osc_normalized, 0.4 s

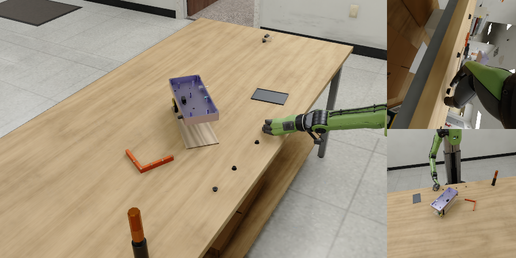R 480 -422 11, 63 -64 -44, 71 70 0, 17, tips 15 24 124, 15 69 125, 6 43 74, -10 40 66. Base. Camera 223 878 937, 34 -74 -58, -92 -39 -4

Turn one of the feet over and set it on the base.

[0.000, 0.000, 0.000, 0.000, 0.000, 0.000, 0.78, 0.000, 0.031, 0.000, 0.001, -0.020, 0.000, 0.000, 0.000, 0.000, 0.000, 0.000, 0.000, 0.000, 0.000, 0.000]
